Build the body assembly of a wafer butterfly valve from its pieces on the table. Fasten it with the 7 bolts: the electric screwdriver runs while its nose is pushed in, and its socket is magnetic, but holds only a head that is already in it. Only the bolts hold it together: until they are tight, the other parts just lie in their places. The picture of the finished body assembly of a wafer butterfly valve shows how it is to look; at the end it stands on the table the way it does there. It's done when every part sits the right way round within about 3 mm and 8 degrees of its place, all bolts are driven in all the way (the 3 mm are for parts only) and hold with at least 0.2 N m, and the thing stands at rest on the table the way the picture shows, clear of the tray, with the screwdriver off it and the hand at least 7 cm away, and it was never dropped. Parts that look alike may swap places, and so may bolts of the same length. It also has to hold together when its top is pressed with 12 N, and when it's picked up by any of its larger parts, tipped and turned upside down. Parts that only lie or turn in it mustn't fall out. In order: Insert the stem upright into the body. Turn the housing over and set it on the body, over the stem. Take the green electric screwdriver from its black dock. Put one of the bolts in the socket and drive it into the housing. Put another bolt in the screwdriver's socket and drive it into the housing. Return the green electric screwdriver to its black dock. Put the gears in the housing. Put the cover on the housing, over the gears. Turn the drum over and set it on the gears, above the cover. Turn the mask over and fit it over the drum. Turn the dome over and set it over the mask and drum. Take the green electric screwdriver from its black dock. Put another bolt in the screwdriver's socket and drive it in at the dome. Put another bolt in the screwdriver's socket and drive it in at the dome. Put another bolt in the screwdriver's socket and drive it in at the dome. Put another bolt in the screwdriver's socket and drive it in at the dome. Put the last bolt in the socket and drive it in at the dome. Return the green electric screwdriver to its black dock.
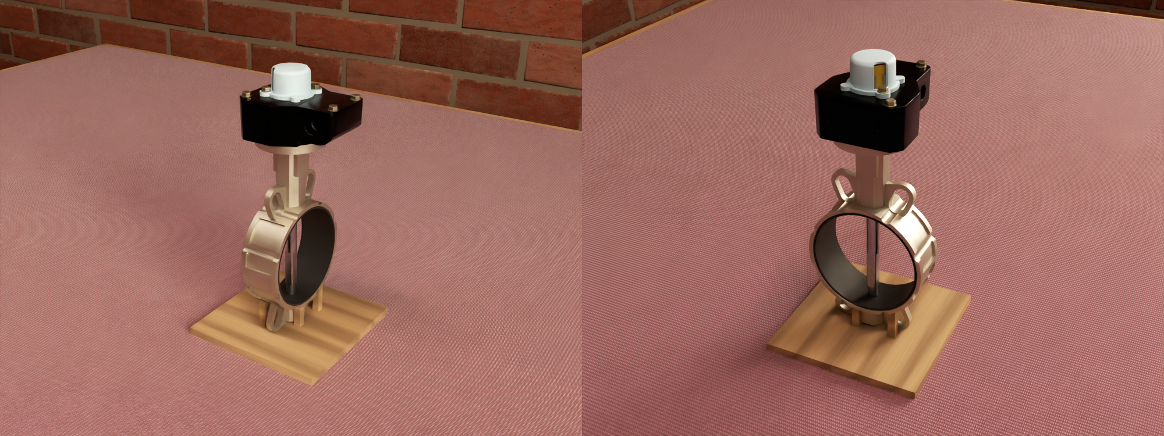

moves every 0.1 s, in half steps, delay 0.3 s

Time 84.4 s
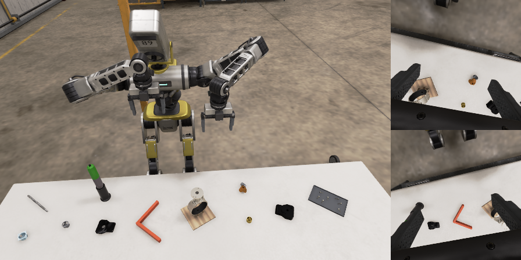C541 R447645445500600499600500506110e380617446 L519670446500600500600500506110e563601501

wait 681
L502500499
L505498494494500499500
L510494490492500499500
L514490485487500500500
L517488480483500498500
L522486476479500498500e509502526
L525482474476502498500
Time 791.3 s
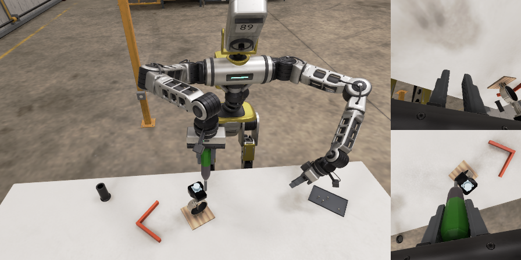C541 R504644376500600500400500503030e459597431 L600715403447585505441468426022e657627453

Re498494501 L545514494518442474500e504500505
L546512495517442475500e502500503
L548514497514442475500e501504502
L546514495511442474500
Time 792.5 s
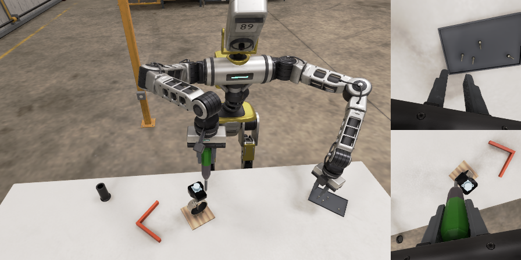C541 R504643376500600500400500503030e459596431 L629724400495600500555503417026e657628453

hold
L500502500500500500500
L500500500
hold
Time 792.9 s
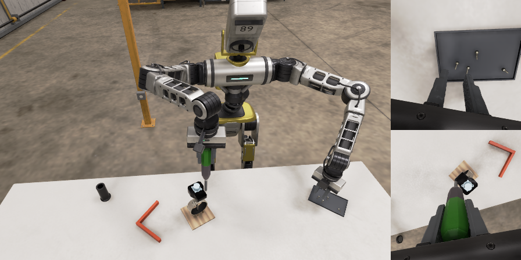C541 R504643376500600500400500503030e459597431 L631728399499600500564500423026e656630452

hold
hold
hold
hold
hold
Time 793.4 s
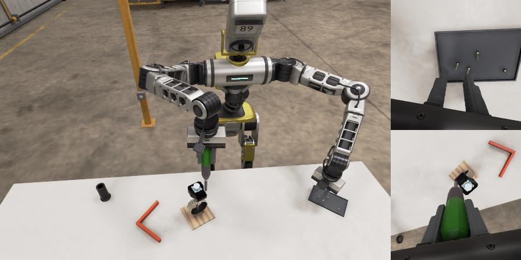C541 R504643376500600500400500503030e459597431 L631728400499600500564500423026e656630452

hold
hold
hold
hold
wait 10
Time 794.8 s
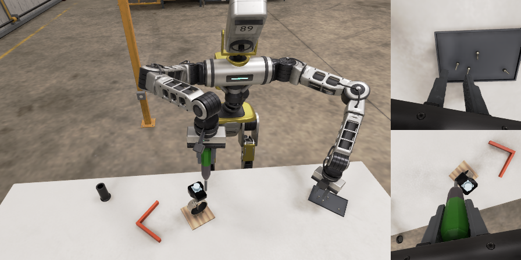C541 R504643376500600500400500503030e459597431 L631728400499600500564500423026e656630452

hold
hold
hold
hold
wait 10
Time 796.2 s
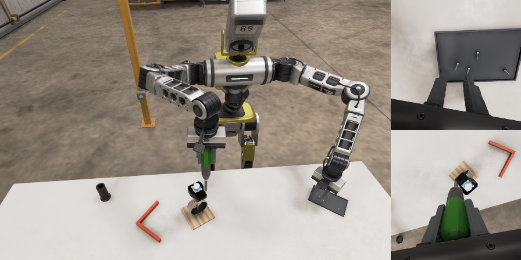C541 R504643376500600500400500503030e459597431 L631728400499600500564500423026e656630452

hold
hold
hold
hold
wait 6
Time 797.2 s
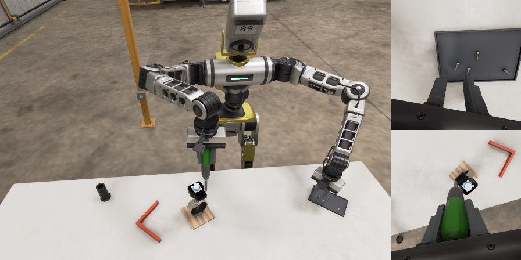C541 R504643376500600500400500503030e459597431 L631728400499600500564500423026e656630452

hold
hold
hold
hold
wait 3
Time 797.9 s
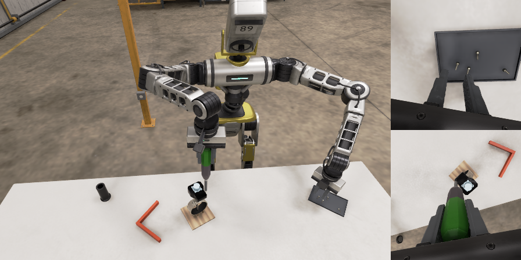C541 R504643376500600500400500503030e459597431 L631728400499600500564500423026e656630452

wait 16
R500502500
R500508500
R498512501
R498512501
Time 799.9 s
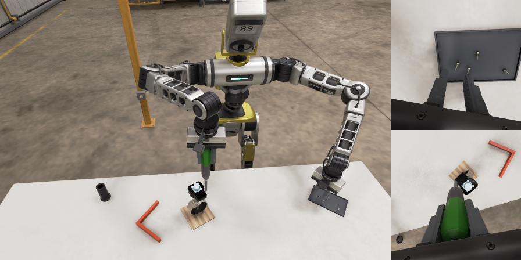C541 R504643376500600500400500503030e459597431 L631728400499600500564500423026e656630452

R500510500
R500508500
R500506500
R500504500
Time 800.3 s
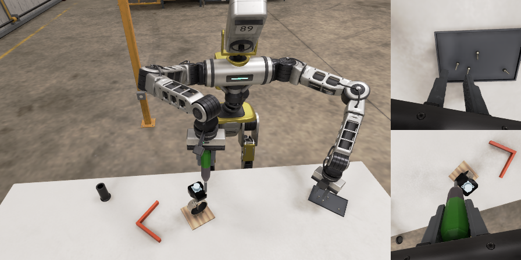C541 R504646376500600500400500503030e458598431 L631728400499600500564500423026e656630452

R501502502
R501502502
R500502500
R500502500
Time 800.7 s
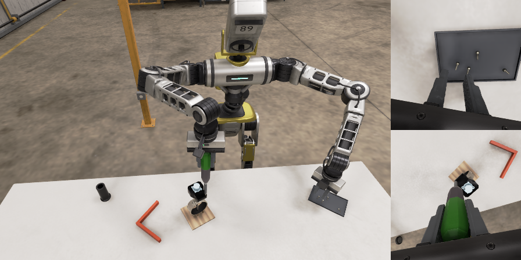C541 R504648376500600500400500503030e458599430 L631728400499600500564500423026e656630452

hold
hold
hold
hold
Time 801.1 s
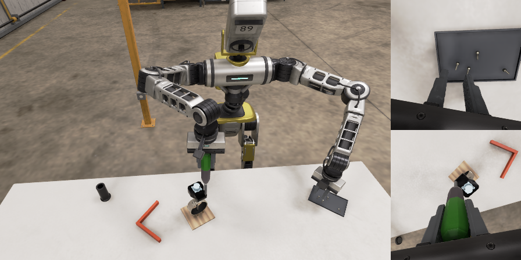C541 R504649376500600500400500503030e458600430 L631728400499600500564500423026e656630452

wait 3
R501498502
R501500502
R500502500
R500504500
R500506500
R500506500
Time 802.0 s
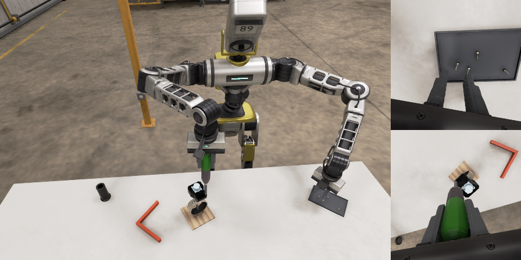C541 R504649376500600500400500503030e457600430 L631728400499600500564500423026e656630452

R500506500
hold
R500506500
R500508500
hold
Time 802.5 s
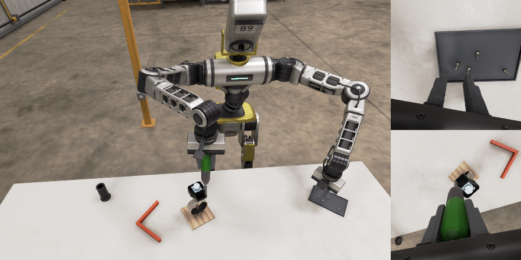C541 R504650376499600500400499503030e457600430 L631728400499600500564500423026e656630452

hold
hold
hold
hold
hold
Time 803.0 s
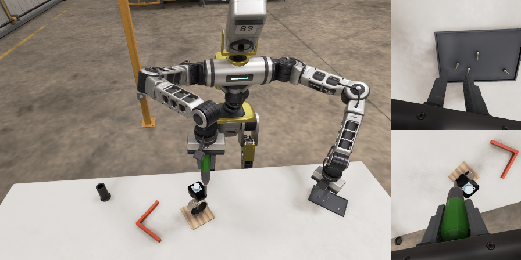C541 R504650376499600499400499503030e457600430 L631728400499600500564500423026e656630452

R500508500
hold
hold
hold
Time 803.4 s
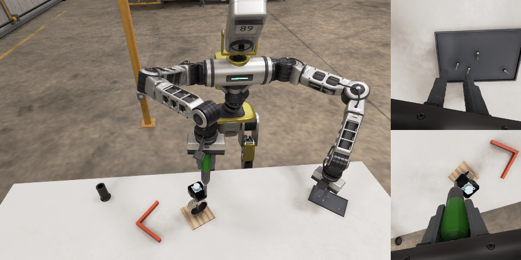C541 R504651376499600499400499503030e457600430 L631728400499600500564500423026e656630452

hold
hold
hold
R500508500
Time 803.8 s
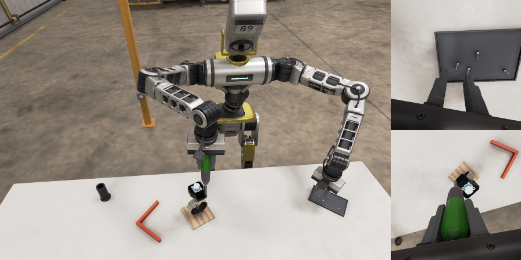C541 R504651376499600499400499503030e457600430 L631728400499600500564500423026e656630452

hold
hold
hold
hold
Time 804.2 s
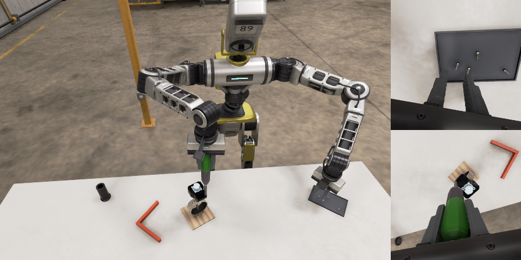C541 R504651376499600499400499503030e457600430 L631728400499600500564500423026e656630452

hold
hold
hold
hold
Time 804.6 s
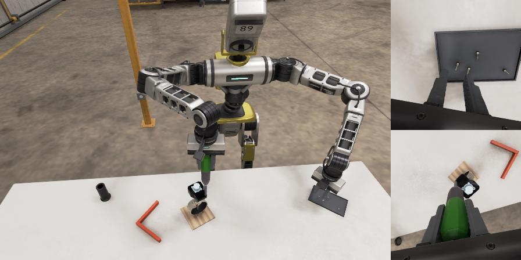C541 R504651376499600499400499503030e457600430 L631728400499600500564500423026e656630452

hold
hold
hold
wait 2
R499508498
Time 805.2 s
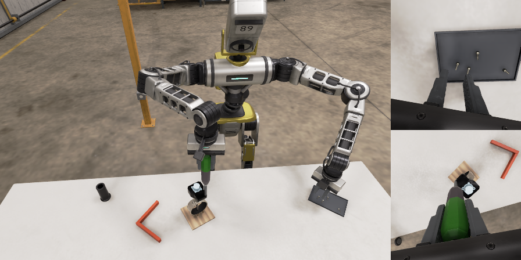C541 R504651376499600499400499503030e457600430 L631728400499600500564500423026e656630452

hold
hold
hold
R500508500
hold
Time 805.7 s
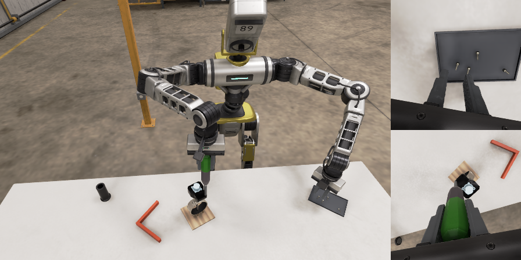C541 R504651376500600500400500503030e457600430 L631728400499600500564500423026e656630452

hold
hold
hold
hold
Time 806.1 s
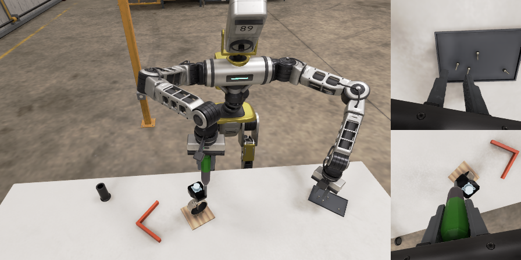C541 R504651376499600499400499503030e457601430 L631728400499600500564500423026e656630452

R500508500
hold
hold
hold
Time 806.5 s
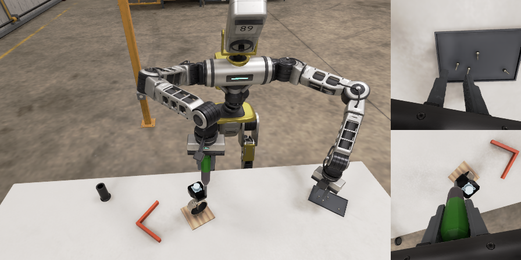C541 R504651376499600499400499503030e457601430 L631728400499600500564500423026e656630452

hold
R500508500
hold
hold
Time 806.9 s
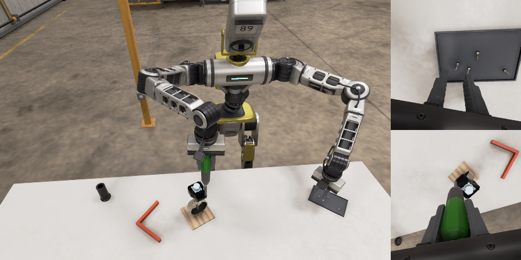C541 R504651376499600499400499503030e457601430 L631728400499600500564500423026e656630452

hold
R500508500
hold
hold
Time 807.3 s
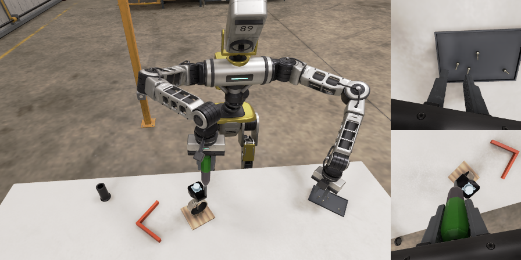C541 R504652376499600499400499503030e457601430 L631728400499600500564500423026e656630452

hold
R500508500
hold
hold
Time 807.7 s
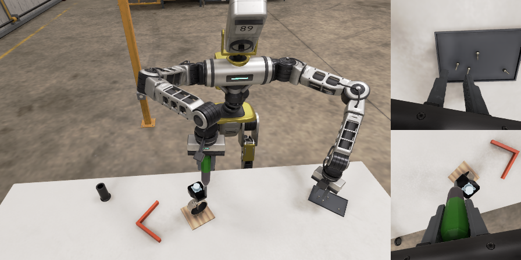C541 R504652376499600499400499503030e457601430 L631728400499600500564500423026e656630452

hold
R500508500
hold
hold
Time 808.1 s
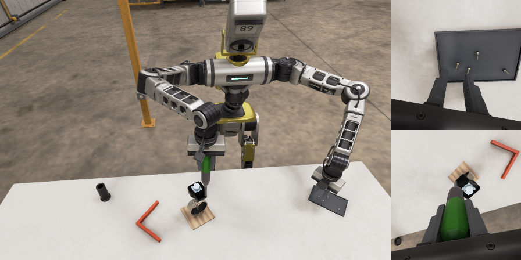C541 R504652376499600499400499502031e457601430 L631728400499600500564500423026e656630452

hold
R500508500
hold
hold
R500510500
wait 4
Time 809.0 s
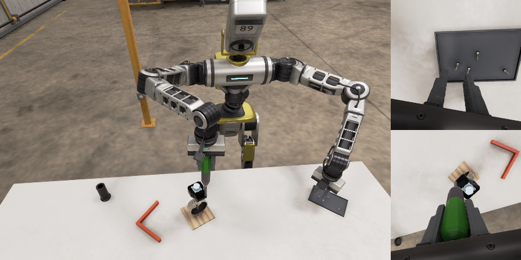C541 R504652376499600499400499503031e457601430 L631728400499600500564500423026e656630452

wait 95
L500502500500500500494
R500504500 L499512498500504500500
R500498500 L499522498500506500494
R500490500 L499524498500506500500
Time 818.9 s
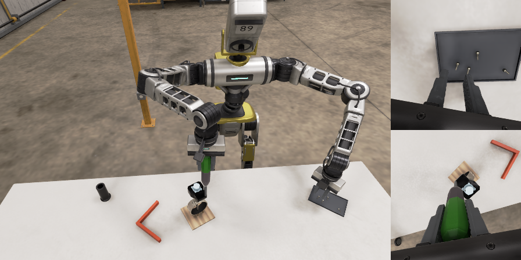C541 R504652376499600499400499503031e457601430 L631728400499600500564500423022e656630452

R500484500 L500524500500506500500
R500472500 L500522500500506500500
R501466502 L500518503
R501468502 L500512500
